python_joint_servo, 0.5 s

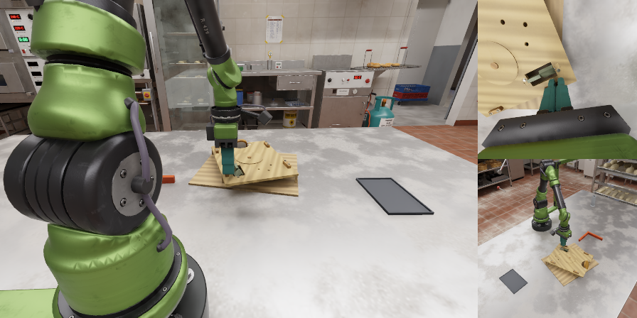R joints 17 18 -2 124 -11 44 -119, 318 -109 58, 0 0 -100, -100 5 0, 5. Camera -174 -122 314, 90 -2 -43, -3 -100 -1
arm.servo_j([0.291, 0.314, -0.042, 2.159, -0.185, 0.775, -2.073])
arm.gripper.move(0.005)

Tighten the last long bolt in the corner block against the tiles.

arm.servo_j([0.115, 0.311, -0.241, 2.177, -0.079, 0.775, -1.401])
arm.gripper.move(0.007)
